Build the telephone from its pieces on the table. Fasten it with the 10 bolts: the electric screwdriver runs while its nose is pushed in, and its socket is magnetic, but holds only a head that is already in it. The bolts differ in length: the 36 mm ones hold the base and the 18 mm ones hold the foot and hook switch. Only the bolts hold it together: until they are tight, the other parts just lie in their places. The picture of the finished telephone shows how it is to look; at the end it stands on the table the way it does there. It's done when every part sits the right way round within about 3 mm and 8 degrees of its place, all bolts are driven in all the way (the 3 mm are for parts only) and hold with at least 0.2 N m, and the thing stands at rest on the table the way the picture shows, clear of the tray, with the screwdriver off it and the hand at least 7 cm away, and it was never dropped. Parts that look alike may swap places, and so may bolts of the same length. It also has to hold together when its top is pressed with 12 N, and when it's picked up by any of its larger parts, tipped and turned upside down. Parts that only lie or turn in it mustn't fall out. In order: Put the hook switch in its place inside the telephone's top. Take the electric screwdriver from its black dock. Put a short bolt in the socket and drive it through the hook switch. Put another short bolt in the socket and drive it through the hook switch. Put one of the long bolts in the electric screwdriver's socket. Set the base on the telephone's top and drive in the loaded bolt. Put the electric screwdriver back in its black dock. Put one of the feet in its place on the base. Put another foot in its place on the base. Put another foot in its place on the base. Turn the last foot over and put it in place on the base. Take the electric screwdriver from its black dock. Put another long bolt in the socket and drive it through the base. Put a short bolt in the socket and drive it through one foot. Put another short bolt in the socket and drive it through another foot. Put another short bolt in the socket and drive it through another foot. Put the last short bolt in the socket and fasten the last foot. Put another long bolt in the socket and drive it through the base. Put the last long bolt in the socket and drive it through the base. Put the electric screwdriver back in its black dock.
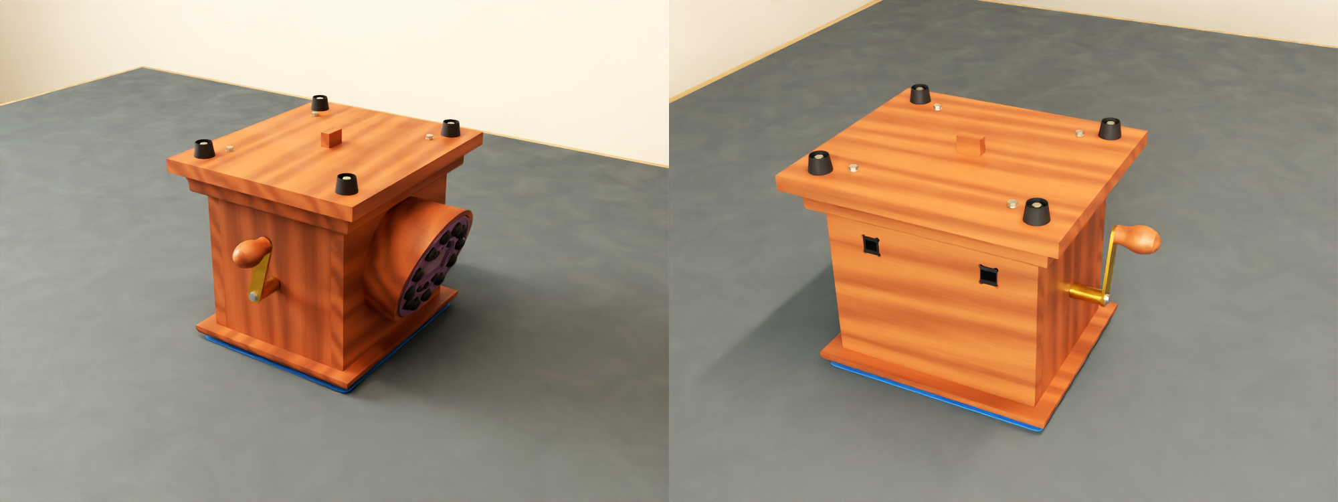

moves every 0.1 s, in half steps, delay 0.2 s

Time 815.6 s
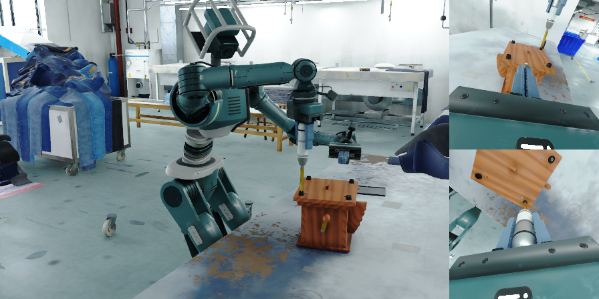C514 R555579575501600502543501410031e479532573 L595606631468509406405500532002e578606748

hold
hold
hold
hold
hold
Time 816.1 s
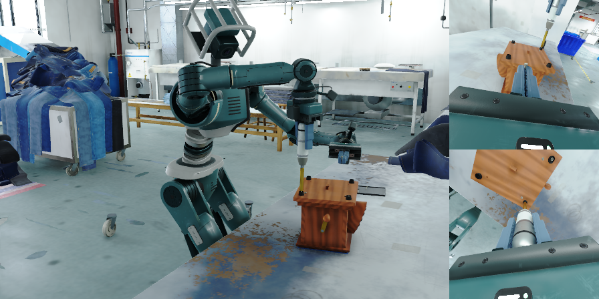C514 R555579575501600502543501410031e479532573 L595606631468509406405500532002e578606748

hold
hold
hold
hold
hold
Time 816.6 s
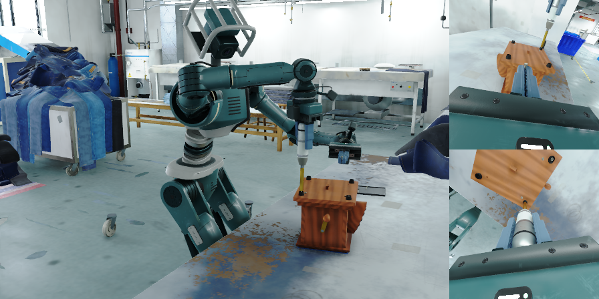C514 R555579575501600502543501410031e479532573 L595606631468509406405500532002e578606748

hold
hold
hold
hold
hold
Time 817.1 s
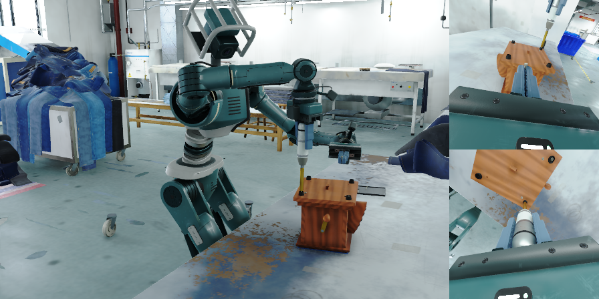C514 R555579575501600502543501410031e479532573 L595606631468509406405500532002e578606748

hold
hold
hold
hold
hold
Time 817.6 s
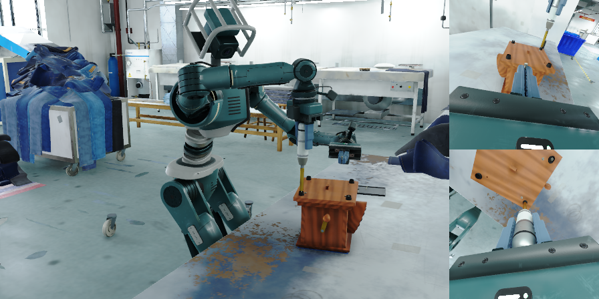C514 R555579575501600502543501410031e479532573 L595606631468509406405500532002e578606748

hold
hold
hold
hold
hold
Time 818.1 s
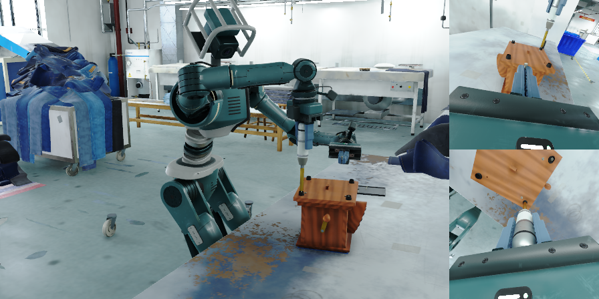C514 R555579575501600502543501410031e479532573 L595606631468509406405500532002e578606748

hold
hold
hold
hold
hold
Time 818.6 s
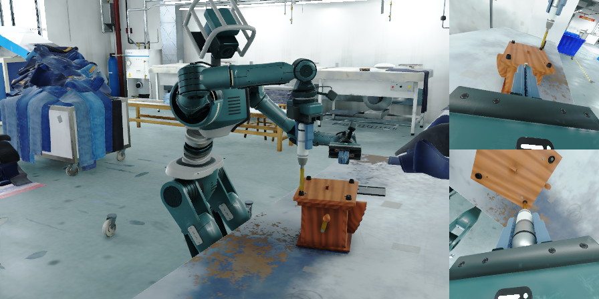C514 R555579575501600502543501410031e479532573 L595606631468509406405500532002e578606748

hold
hold
hold
hold
hold
